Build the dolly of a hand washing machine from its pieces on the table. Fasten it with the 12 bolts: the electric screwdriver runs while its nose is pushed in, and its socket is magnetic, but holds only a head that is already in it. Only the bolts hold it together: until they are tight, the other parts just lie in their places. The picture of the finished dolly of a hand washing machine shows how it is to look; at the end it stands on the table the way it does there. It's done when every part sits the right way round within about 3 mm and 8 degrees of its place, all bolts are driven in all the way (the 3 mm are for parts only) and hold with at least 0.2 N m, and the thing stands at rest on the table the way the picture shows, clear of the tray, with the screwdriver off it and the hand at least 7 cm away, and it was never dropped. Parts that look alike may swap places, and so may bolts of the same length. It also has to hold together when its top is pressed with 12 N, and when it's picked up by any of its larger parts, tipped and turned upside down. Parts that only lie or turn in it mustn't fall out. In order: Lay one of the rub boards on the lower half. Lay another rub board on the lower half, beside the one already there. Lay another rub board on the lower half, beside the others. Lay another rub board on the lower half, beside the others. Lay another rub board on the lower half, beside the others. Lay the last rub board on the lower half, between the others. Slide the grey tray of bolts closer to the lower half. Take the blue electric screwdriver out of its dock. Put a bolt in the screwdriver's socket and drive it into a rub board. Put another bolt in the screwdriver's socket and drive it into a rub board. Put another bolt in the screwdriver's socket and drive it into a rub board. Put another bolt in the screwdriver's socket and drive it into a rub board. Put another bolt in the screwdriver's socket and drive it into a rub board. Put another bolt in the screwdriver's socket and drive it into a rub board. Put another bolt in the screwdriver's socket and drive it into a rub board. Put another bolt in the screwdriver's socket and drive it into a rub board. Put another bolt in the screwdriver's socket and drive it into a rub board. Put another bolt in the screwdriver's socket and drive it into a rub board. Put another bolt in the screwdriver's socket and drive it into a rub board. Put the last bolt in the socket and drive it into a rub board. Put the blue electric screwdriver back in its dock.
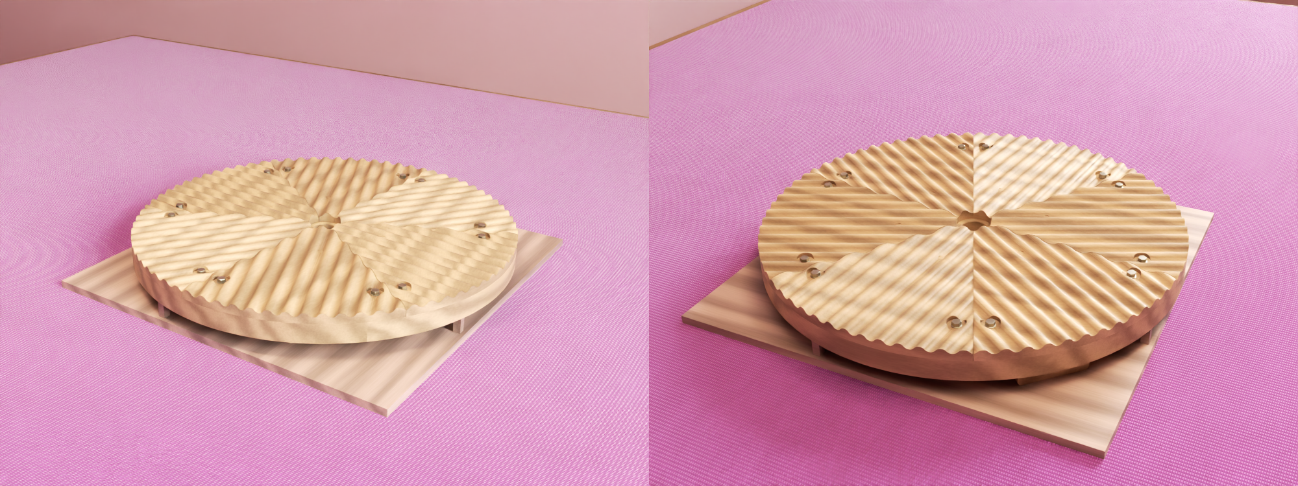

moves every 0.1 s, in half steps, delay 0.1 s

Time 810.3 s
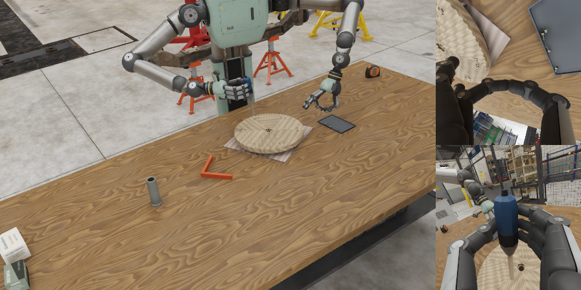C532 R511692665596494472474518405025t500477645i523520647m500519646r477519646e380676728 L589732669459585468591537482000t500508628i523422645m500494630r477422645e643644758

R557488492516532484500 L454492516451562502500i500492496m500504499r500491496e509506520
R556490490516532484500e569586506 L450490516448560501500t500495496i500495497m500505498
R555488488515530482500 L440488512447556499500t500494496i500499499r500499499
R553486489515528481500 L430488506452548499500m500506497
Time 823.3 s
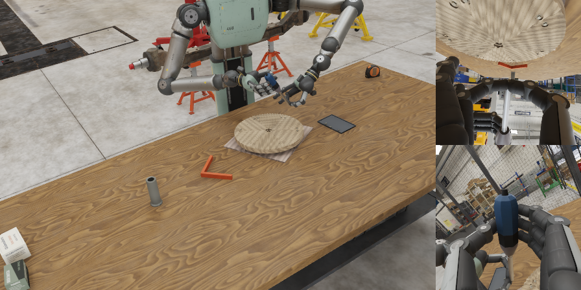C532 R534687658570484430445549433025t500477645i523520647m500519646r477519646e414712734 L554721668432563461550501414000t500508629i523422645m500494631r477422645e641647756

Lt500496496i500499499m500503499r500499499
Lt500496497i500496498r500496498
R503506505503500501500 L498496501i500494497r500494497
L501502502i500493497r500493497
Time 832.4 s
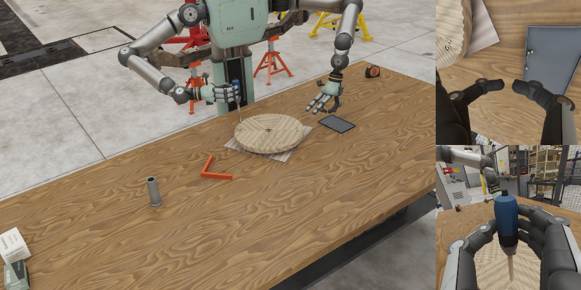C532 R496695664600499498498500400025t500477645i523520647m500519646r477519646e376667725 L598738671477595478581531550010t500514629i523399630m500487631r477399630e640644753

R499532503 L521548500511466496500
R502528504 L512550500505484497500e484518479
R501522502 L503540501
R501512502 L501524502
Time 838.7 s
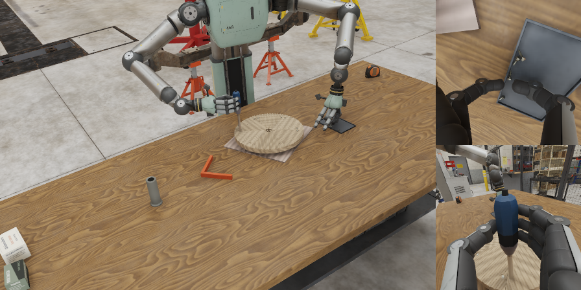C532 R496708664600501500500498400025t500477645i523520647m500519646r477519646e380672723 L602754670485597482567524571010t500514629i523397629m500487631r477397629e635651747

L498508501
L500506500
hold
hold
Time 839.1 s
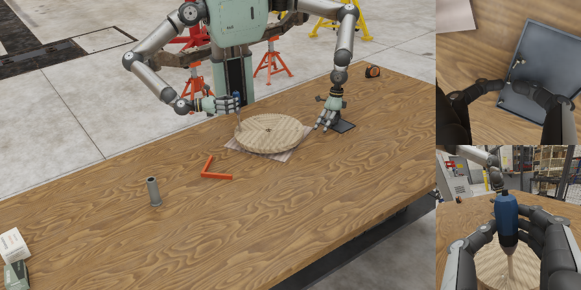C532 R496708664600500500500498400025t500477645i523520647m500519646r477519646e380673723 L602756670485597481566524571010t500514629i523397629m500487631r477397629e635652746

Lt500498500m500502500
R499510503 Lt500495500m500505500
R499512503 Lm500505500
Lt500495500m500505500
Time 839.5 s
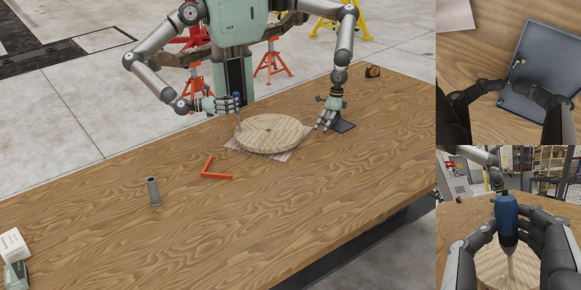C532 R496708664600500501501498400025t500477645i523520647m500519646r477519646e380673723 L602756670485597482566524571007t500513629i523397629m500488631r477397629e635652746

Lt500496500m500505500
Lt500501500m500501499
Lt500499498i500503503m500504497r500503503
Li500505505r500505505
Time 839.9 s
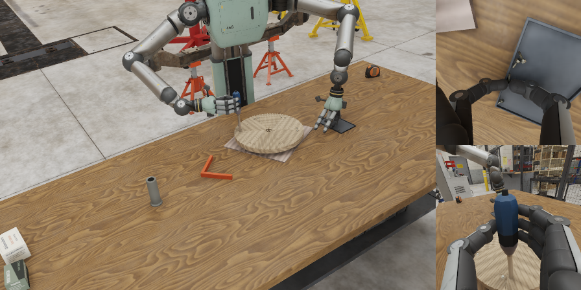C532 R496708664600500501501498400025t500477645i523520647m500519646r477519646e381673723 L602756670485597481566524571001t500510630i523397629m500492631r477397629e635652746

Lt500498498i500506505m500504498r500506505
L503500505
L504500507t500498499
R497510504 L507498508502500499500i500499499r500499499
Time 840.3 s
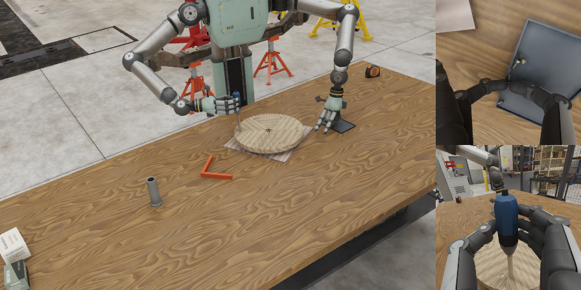C532 R496708664600500501501498400025t500477645i523520647m500519646r477519646e380673723 L602756670485597482567524571001t500510629i523405635m500492631r477405635e635653746

R497512504 L508498510503500496500
L508498511504500495500
L509500513504500495500
L509500509504500495500
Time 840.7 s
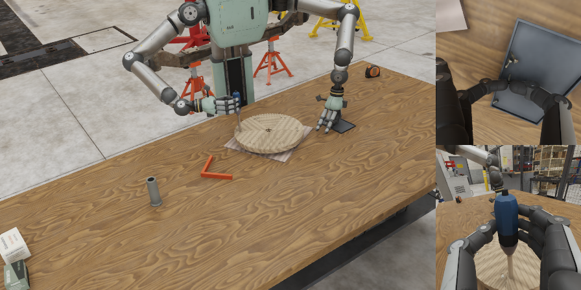C532 R496709664600500501501498400025t500477645i523520647m500519646r477519646e381673723 L603756672487598484567521571001t500511629i523407637m500492631r477407637e635652747

L508500507i500498498m500503499r500498498
L505500504t500499500i500499499m500501500r500499499
R497512504 L502500504502500499500t500501500i500499500m500499500r500499500
hold
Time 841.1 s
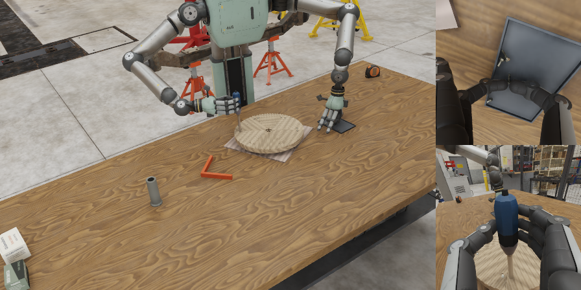C532 R496709664600500501501498400025t500477645i523520647m500519646r477519646e381673723 L605756674489598486567518572001t500510629i523409639m500492631r477409639e635652747

Lt500502500m500498500
Lt500502500i500499499r500499499
Lt500505500m500496500
Lm500497500
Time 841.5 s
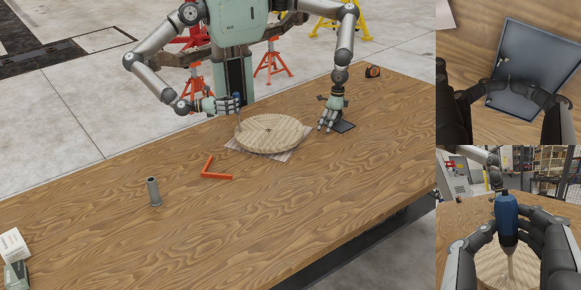C532 R496709664600500501501498400025t500477645i523520647m500519646r477519646e381673723 L605756674489599487568517572004t500511629i523408638m500490631r477408638e635652746

R498512501 Lt500505501
hold
R497512504i500482493 L498498501t500503501
L498494501501500497500
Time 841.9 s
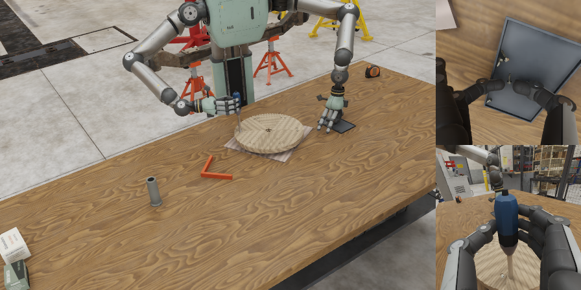C532 R496709663600500501501498400025t500477645i523520647m500519646r477519646e381673723 L605756674489599486568517572010t500515629i523408637m500487631r477408637e635652746

L499488503502498495500
L494478506501498490500t500499500i500496498r500496498
L490474508500500487500t500498500i500493495r500493495
L492482507i500493494r500493494
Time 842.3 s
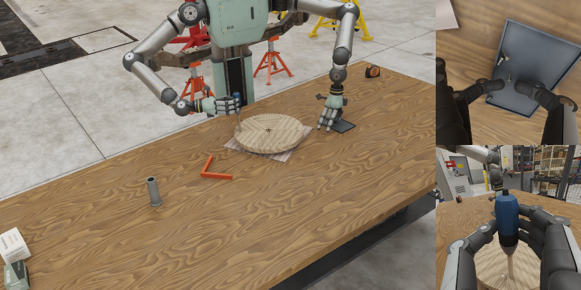C532 R496709664600500501501498400025t500477645i523520647m500520646r477519646e381673723 L605754675494599487568514572012t500517629i523407637m500487631r477407637e634650745

Lt500498500i500495495r500495495
hold
L500500500
Li500493494r500493494
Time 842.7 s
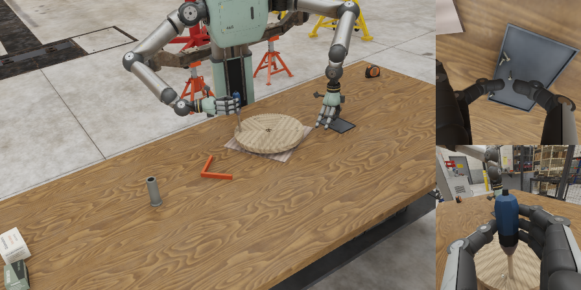C532 R496709664600500501501498400025t500477645i523520647m500520646r477519646e381673723 L604751675497599487568511572010t500515629i523403634m500487631r477403634e634649745

hold
Lr500496496
R496504502 Li500498498r500498498
R497492504
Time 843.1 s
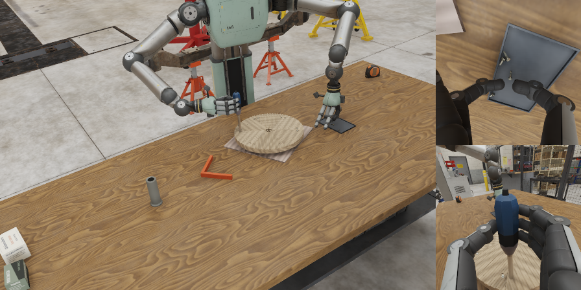C532 R496709664600500501501498400025t500477645i523520647m500520646r477519646e381673723 L604751675497599487568511572010t500515629i523397629m500487631r477398630e634649745

R497478504
R499466503
R507446501502504499500i500483494
R520434503505512497500
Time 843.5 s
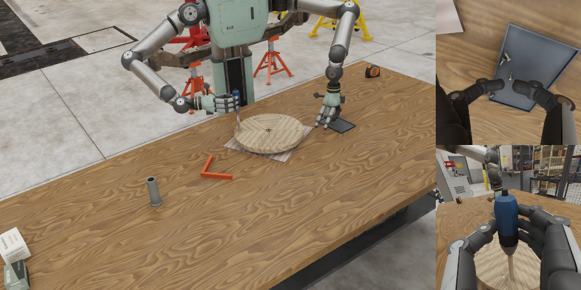C532 R496705663600501500500499400025t500477645i523520647m500519646r477519646e379671724 L604752675497599487568511572010t500515629i523397629m500487631r477397629e634649745

R541440500512522493500
R563460498519534489500
R575476495525542484500
R579482495525546479500
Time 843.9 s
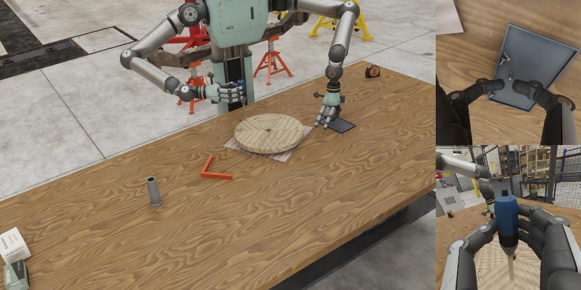C532 R504694663599498484485508402025t500477645i523520647m500519646r477519646e378672726 L604751675497599487568511572010t500515629i523397629m500487631r477397629e634649745

R581484494524546478500
R581486494524544478500
R578486496523542476500e601620518
R570488498522538477500 Le497496495
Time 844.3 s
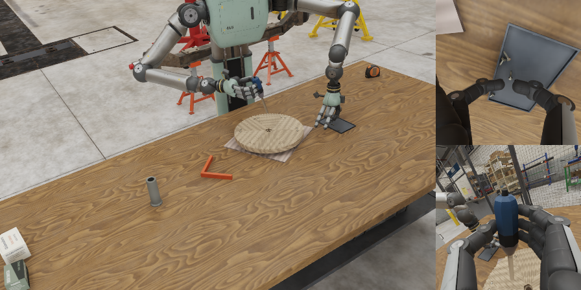C532 R521690660587489452457531415025t500477645i523520647m500520646r477519646e391693730 L604751675497599487568511572010t500515629i523397629m500487631r477397629e634649745

R559488500516530480500
R542490502508522486500
R526496502504514491500
hold
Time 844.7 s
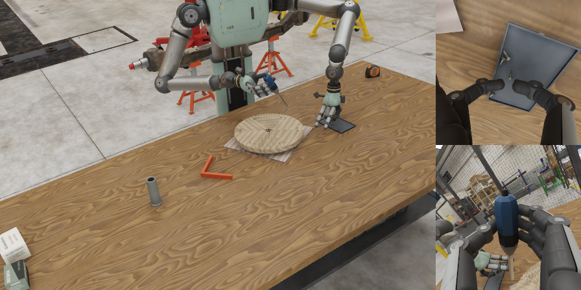C532 R534688658571485432445547431025t500477645i523520647m500520646r477519646e412711736 L604752675497599487568511572010t500515629i523397629m500487631r477397629e634648745

R501498502502500499500
hold
hold
hold
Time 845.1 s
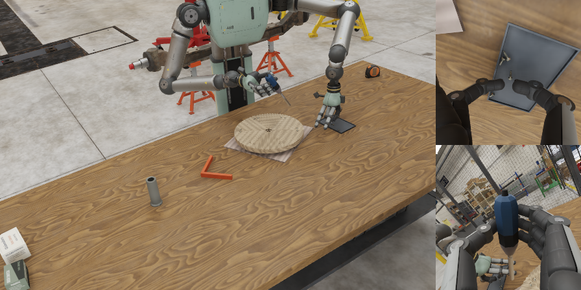C532 R535688658570485430444549433025t500477645i523520647m500520646r477519646e415713737 L604752675497599487568511572010t500515629i523397629m500487631r477397629e634648745

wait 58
Lt500498500m500501500
L496504502500498500500t500498499i500501501m500504498r500501501
L496512502500496500500t500496498i500506505m500507497r500506505
L497514504t500499500i500501500m500501500r500501500
L497512504499496498500i500499499m500498501r500499499
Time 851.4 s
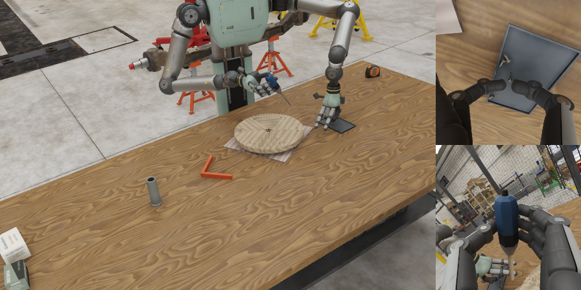C532 R535688658570484430444549433025t500477645i523520647m500520646r477519646e415713737 L604753675497599487567511573005t500513629i523399630m500491630r477399630e634649744

L498510501t500501501
L498510501
L499506503
L499504503
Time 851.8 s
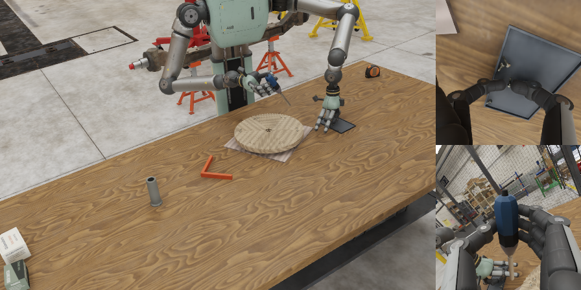C532 R535688658570484430444549433025t500477645i523520647m500520646r477519646e415713737 L604756675498599487566511574006t500513629i523398629m500489630r477398629e633651744

Lt500498500m500502500
Lt500495500m500505500
L498502501
Lm500505500
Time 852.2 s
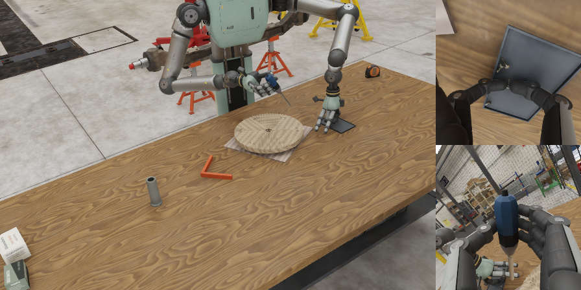C532 R535688658570484430444549433025t500477645i523520647m500520646r477519646e415713737 L604756675498599487566511574001t500510628i523397629m500491631r477398629e633651744

Lt500497501m500504500
Lt500501500m500503498
Lt500499498i500505504m500505496r500504504
L499498503i500506505m500505496r500506505
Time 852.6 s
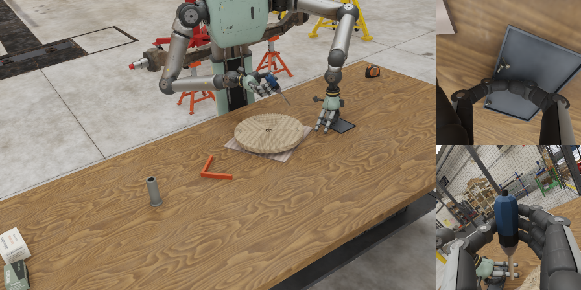C532 R535688658570484430444549433025t500477645i523520647m500520646r477519646e415713737 L604756675498599487566511574000t500508628i523398629m500494630r477398629e633651744

Rt500531486 L499492503t500496498i500506505m500507497r500506505
L499484503i500506505m500507497r500506505
L499478503t500495498i500506505r500506505
L499472503t500494497i500507505m500508495r500506504
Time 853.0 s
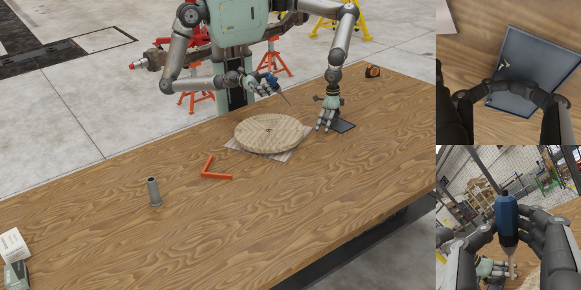C532 R535688658570484430444549433025t500477645i523520647m500519646r477519646e415713737 L604755675498599487566511574000t500509628i523405635m500495630r477404635e634651744

L498468501i500506504m500509494r500503502
L498478501t500493496m500510494r500502501
Li500505503m500511493r500505503
Lt500493495i500505503r500506504
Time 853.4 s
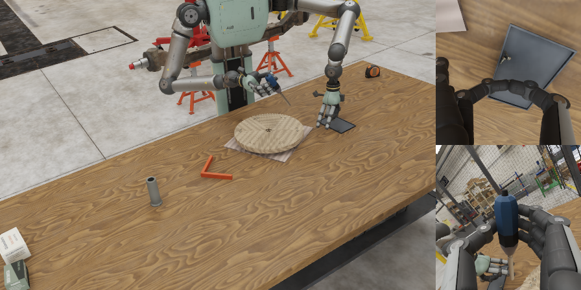C532 R535688658570484430444549433025t500477645i523520647m500519646r477519646e415713737 L604750675498599487566511574000t500508628i523411640m500494630r477409638e635648745

Li500505503r500506504
Li500504502r500505503
Lt500494496m500510494r500502501
Lt500496498m500506497r500499499
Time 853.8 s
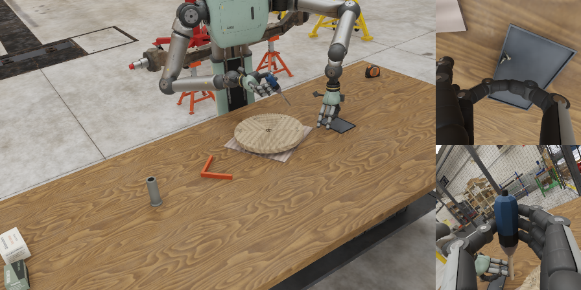C532 R535688658570484430444549433025t500477645i523520647m500519646r477519646e415713737 L604750675498599487566511574000t500508628i523417643m500495630r477416643e635648745

Lt500497498i500497498m500504498r500497498
Li500494497r500496497
Li500493496r500495497
Li500494496r500495497
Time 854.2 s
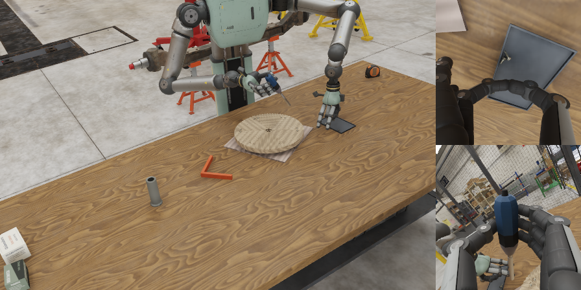C532 R535688658570484430444549433025t500477645i523520647m500519646r477519646e415713737 L604750675498599487566511574000t500508629i523413641m500495631r477413641e635648745

hold
Lr500498498
Li500498499
Lr500499499
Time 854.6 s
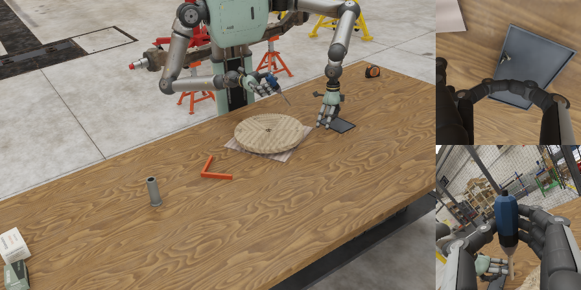C532 R535688658570484430444549433025t500477645i523520647m500519646r477519646e415713737 L604750675498599487566511574000t500508629i523409638m500495631r477409638e635648745

L498496501
L498484501
L498470501500502500500
L494448501499508503500
R498498501 L489434501496518505500
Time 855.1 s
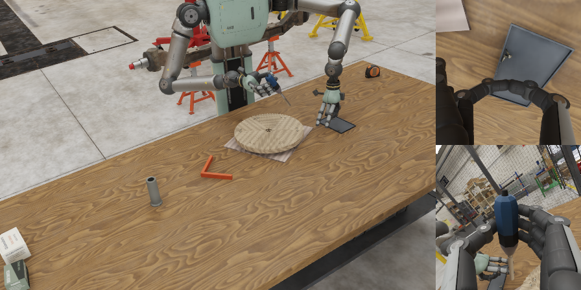C532 R535688658570484430444549433025t500477645i523520647m500519646r477519646e415713737 L604747675498599487566511574000t500508629i523408638m500495631r477408637e635647746

L480442502490538508500e517472523
R498496501 L469462501484556513500
L462480502480564513500
L462486501475568513500t500496497
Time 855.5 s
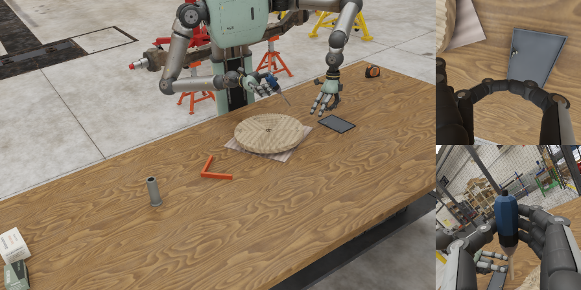C532 R535688658570484430444549433025t500477645i523520647m500519646r477519646e415713736 L599736675488598482583520553000t500508629i523408638m500495631r477408637e639642751

L462490501473566513500
L463490500469564510500e513502527
L463490500466562509500
R498498501 L462490501464562508500
